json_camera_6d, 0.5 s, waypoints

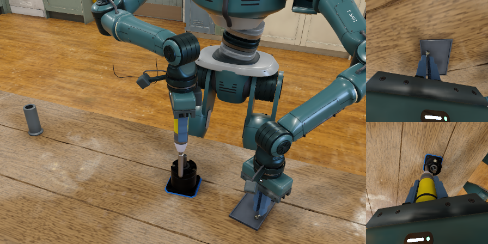R -4 24 841, -1 84 55, -14 -54 83, 34. L 190 210 857, -1 84 55, -65 -43 63, 7. Base. Camera 676, 1 -84 -55
{"right": {"position": [-0.004, 0.024, 0.841], "rotation": [-0.989, 0.074, -0.124, -0.144, -0.543, 0.827], "gripper": 0.034}, "left": {"position": [0.190, 0.210, 0.857], "rotation": [-0.762, 0.348, -0.546, -0.648, -0.425, 0.632], "gripper": 0.007}, "base": [0.000, 0.000, 0.000]}

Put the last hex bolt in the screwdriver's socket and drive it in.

{"right": {"position": [-0.004, 0.000, 0.825], "rotation": [-0.989, 0.074, -0.124, -0.145, -0.539, 0.830], "gripper": 0.022}, "left": {"position": [0.190, 0.209, 0.857], "rotation": [-0.762, 0.347, -0.547, -0.648, -0.425, 0.633], "gripper": 0.008}, "base": [0.000, 0.000, 0.000]}
